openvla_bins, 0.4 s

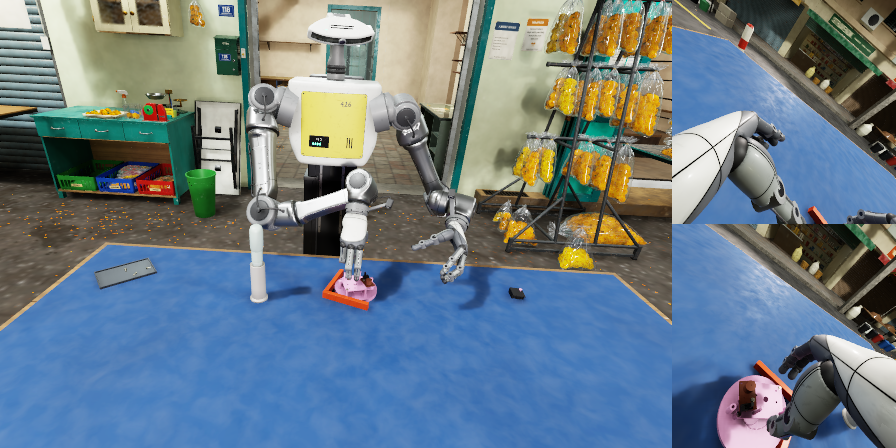R 54 122 1021, -4 90 43, -21 41 -89, 62, tips 12 12 134, 26 90 135, 6 91 135, -11 44 71. L 251 93 984, -86 46 -21, -46 -55 70, 104, tips 9 10 133, 24 -111 135, 7 -112 135, -11 -114 131. Base. Camera 628, 5 -90 -43

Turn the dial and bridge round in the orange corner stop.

129 119 124 128 128 128 159 128 128 128 128 128 128 128 128 128 128 128 128 128 128 128 128 128 128 255 128 128 128 128 128 128 128 128 128 128 128 128 128 128 128
